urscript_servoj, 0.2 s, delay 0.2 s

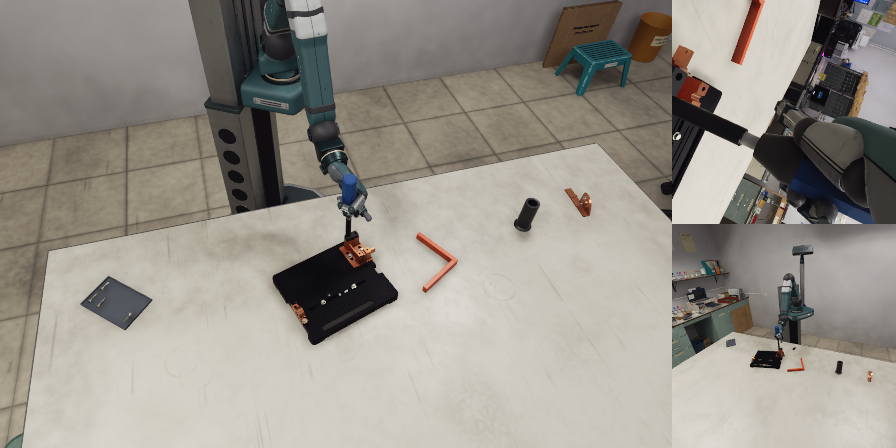R joints 53 32 125 -49 -74, 393 -495 187, -4 -91 -41, 100 -5 2, 0, tips 65 96 79, 21 34 82, 5 28 68. Torso joints 606. Base. Camera 589 -1201 1047, -18 62 -76, 96 29 0
servoj([0.9306, 0.5552, 2.1900, -0.8477, -1.2940])
rq_move(255)
set_thumb([0.065, 0.096, 0.079])
set_index([0.021, 0.034, 0.082])
set_middle([0.005, 0.028, 0.068])
set_torso([0.606])
set_base([0.000, 0.000, 0.0000])

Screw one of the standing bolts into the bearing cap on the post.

servoj([0.9303, 0.5515, 2.1915, -0.8461, -1.2945])
set_thumb([0.065, 0.095, 0.080])
set_index([0.021, 0.034, 0.072])
set_middle([0.005, 0.032, 0.058])
set_base([0.000, 0.000, -0.0001])
